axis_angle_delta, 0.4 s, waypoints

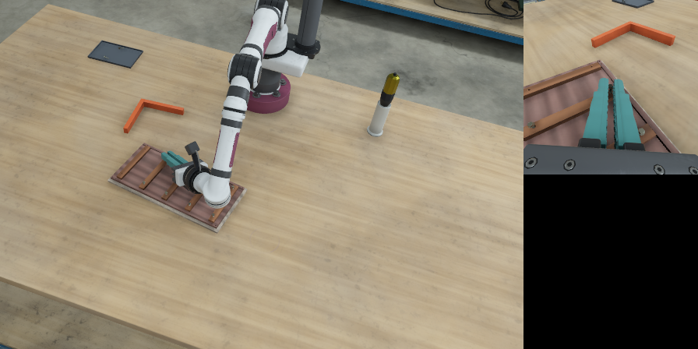R 379 -139 800, -54 -76 -35, -77 62 -15, 6. Camera 1196 291 1781, -65 -14 -75, -31 95 9

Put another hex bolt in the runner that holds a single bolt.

position: 0.0 -0.1 -0.3; gripper: 2.1
